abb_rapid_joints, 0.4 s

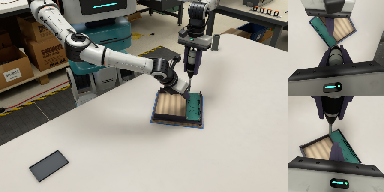R joints 74 -8 -98 51 -67 50 -60, 468 226 55, -12 61 -78, 96 26 6, 0. L joints 76 59 -73 113 84 -96 -11, 422 271 152, 1 -1 -100, -90 -44 -1, 37. Torso joints 350. Base. Camera 1157 -319 718, -71 35 -61, 45 89 -1
T_ROB_R: MoveAbsJ [74.4,-8.2,-97.6,50.9,-67.1,49.6,-60.2], vmax, fine, tool0;
T_ROB_R: g_MoveTo 0.0;
T_ROB_L: MoveAbsJ [75.5,58.8,-73.2,112.9,84.4,-96.5,-11.0], vmax, fine, tool0;
T_ROB_L: g_MoveTo 36.8;
Set_torso [349.9];
Set_base [0.0,0.0,0.0];

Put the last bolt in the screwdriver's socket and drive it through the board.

T_ROB_R: MoveAbsJ [73.7,-8.9,-97.8,49.5,-67.3,49.6,-60.9], vmax, fine, tool0;
T_ROB_L: MoveAbsJ [75.3,59.0,-73.2,112.3,84.2,-96.3,-11.8], vmax, fine, tool0;
T_ROB_L: g_MoveTo 20.3;
